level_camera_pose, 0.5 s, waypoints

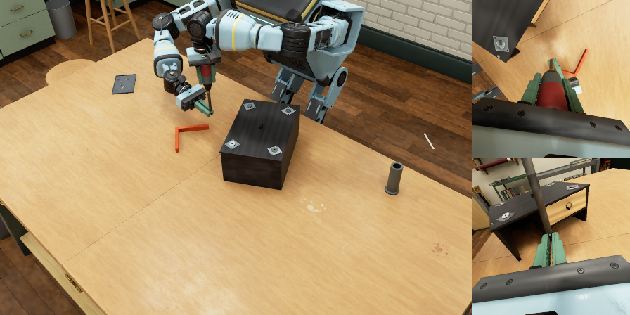R -166 1086 1470, 69 24 -68, -70 0 -71, 6. L -158 939 1465, 0 100 0, -98 0 -17, 36. Base. Camera 1210, -4 67 74, 100 6 0
R459771618569524432430500429006 L460735616500600500402500483036 B500500500

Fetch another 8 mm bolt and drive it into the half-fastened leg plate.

R457771619569524432430500429009 L460733616500600500402500483001
